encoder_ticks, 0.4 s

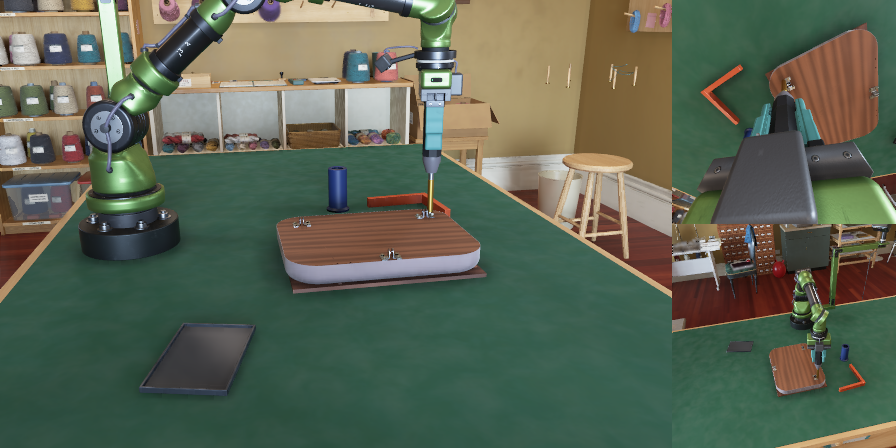R joints 12 42 10 60 -35 94 -17, 535 -64 176, 1 0 -100, -24 -97 0, 32. Camera 200 -1078 375, 15 94 -32, 99 -16 -1
2184,2528,2160,2725,1652,3113,1853,32

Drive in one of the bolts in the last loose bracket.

2187,2523,2161,2734,1652,3111,1853,1
